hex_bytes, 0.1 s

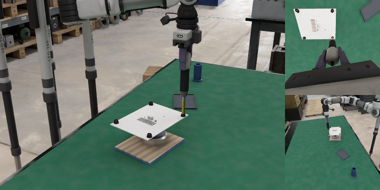R 136 384 1119, 0 100 0, 46 0 89, 35. Base. Camera 670, 0 40 92, 100 1 0

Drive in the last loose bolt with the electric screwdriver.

8018007EF800800800FF5800800800
